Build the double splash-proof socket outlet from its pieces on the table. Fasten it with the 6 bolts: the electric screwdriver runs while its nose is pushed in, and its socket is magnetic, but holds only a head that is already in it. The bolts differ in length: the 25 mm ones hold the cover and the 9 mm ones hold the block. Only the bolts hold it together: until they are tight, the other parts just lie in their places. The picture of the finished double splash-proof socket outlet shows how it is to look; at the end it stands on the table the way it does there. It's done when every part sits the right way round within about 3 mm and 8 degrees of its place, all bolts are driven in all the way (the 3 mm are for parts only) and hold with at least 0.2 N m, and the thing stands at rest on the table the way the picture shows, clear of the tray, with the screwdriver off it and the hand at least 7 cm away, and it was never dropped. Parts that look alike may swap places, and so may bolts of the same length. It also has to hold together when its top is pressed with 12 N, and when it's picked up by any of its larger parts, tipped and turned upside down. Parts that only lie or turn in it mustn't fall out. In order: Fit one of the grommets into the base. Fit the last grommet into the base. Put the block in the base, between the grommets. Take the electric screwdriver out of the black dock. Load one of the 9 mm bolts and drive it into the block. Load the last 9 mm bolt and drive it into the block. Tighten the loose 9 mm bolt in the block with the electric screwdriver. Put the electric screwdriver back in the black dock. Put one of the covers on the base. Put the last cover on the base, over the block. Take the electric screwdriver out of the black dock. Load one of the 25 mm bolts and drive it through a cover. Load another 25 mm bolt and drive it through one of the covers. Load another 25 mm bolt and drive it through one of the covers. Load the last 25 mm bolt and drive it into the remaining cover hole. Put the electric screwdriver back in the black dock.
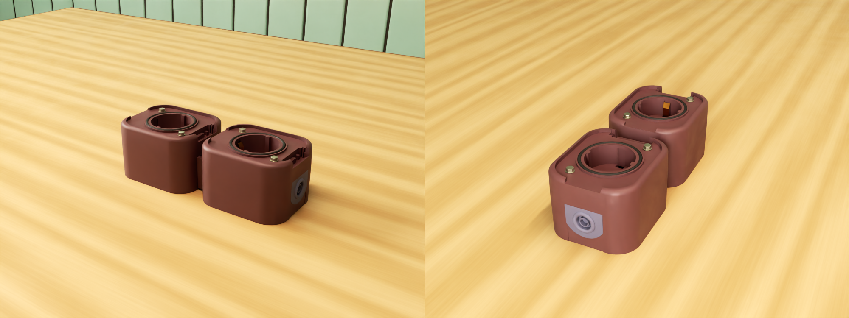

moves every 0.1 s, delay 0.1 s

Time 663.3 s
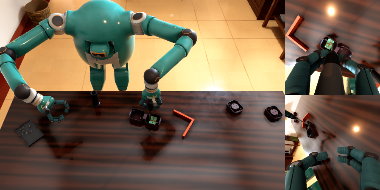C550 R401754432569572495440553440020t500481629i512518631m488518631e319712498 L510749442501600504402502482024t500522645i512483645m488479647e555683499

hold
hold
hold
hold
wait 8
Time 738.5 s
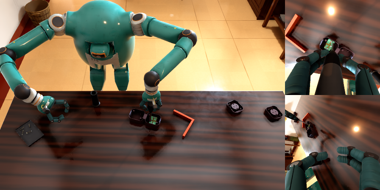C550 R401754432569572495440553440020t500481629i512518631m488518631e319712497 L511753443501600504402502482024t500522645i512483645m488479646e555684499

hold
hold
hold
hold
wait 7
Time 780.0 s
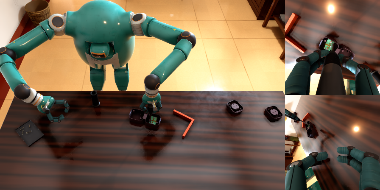C550 R401754432569572495440553440020t500481629i512518631m488518631e319712497 L511755442501600507402502482024t500522645i512483645m488479646e554686497

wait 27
Lt500481493
hold
hold
hold
hold
hold
hold
hold
hold
hold
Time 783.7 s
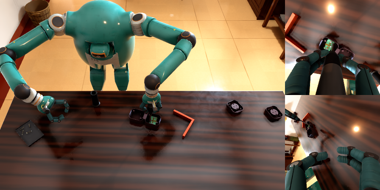C550 R401754432569572495440553440020t500481629i512518631m488518631e319712497 L511755442501600507402502482024t500522645i512483645m488479646e554686497

hold
hold
hold
hold
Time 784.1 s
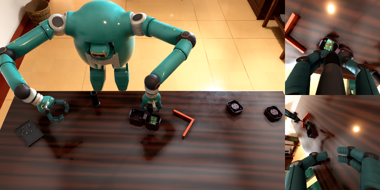C550 R401754432569572495440553440020t500481629i512518631m488518631e319712497 L511755442501600507402502482024t500522645i512483645m488479646e554686497

hold
hold
hold
hold
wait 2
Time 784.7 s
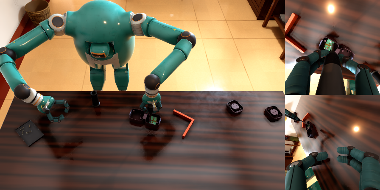C550 R401754432569572495440553440020t500481629i512518631m488518631e319712497 L511756442501600507402502482024t500522645i512483645m488479646e554686497

hold
hold
hold
hold
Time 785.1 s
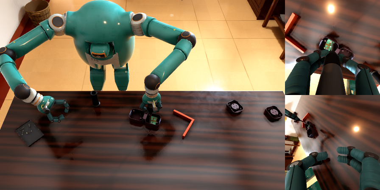C550 R401754432569572495440553440020t500481629i512518631m488518631e319712497 L511755442501600507402502482024t500522645i512483645m488479646e554686497

hold
hold
hold
hold
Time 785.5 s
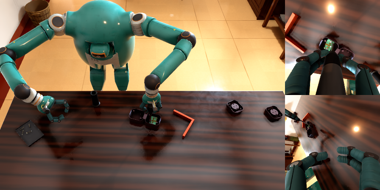C550 R401754432569572495440553440020t500481629i512518631m488518631e319712497 L511756442501600507402502482024t500522645i512483645m488479646e554686497

hold
hold
hold
hold
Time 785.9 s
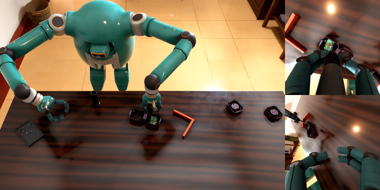C550 R401754432569572495440553440020t500481629i512518631m488518631e319712497 L511755442501600507402502482024t500522645i512483645m488479646e554686497

hold
hold
hold
hold
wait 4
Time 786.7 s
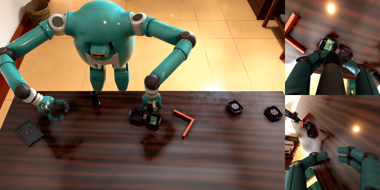C550 R401754432569572495440553440020t500481629i512518631m488518631e319712497 L511756442501600507402502482024t500522645i512483645m488479646e554686497

hold
hold
hold
hold
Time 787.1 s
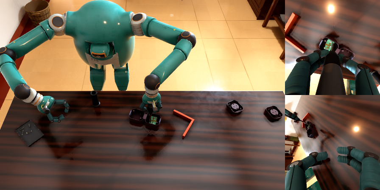C550 R401754432569572495440553440020t500481629i512518631m488518631e319712497 L511756442501600507402502482024t500522645i512483645m488479646e554686497

hold
hold
hold
hold
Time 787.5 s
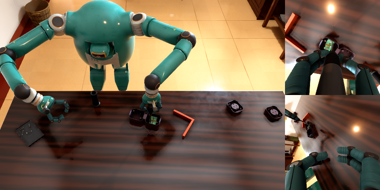C550 R401754432569572495440553440020t500481629i512518631m488518631e319712497 L511756442501600507402502482024t500522645i512483645m488479646e554686497

hold
hold
hold
hold
